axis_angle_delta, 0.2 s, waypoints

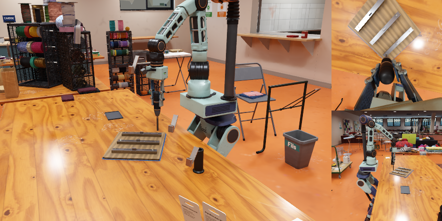R 327 84 200, 1 -1 -100, 50 -87 1, 35. Base. Camera 881 1400 620, -39 -86 -31, -91 42 -2

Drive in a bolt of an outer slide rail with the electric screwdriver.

position: 0.1 -0.1 -0.7; rotation: 0.06 -1.00 -0.01 0.3; gripper: 2.5
base: 0.0 0.0 0.0
